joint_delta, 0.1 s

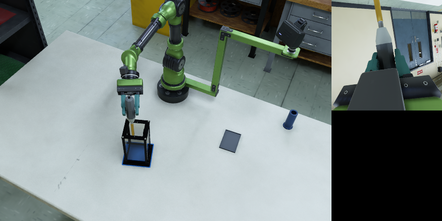R joints 6 -3 -2 111 61 42 83, 482 55 365, 78 45 -43, -50 87 0, 37. Camera 1149 536 1326, -58 -29 -76, -46 89 1

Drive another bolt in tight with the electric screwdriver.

R474471535530513437548490
